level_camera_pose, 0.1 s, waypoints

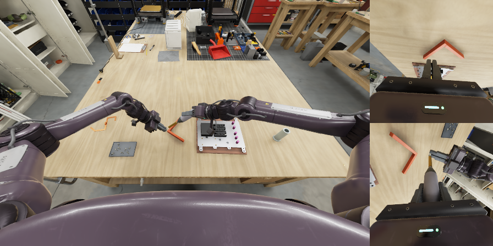R 11 495 396, -75 56 35, -66 -67 -34, 36. L -122 617 385, 55 83 0, 0 0 100, 3. Base. Head 0 55. Camera 721, 0 82 57, 100 0 0
R503624349425556535434433466036 L470654346555583500500500600003 B500500500 E500500

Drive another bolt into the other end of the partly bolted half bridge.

R503624349425557535434433466000 L471653346555583500500500600000 B500500501 E502500
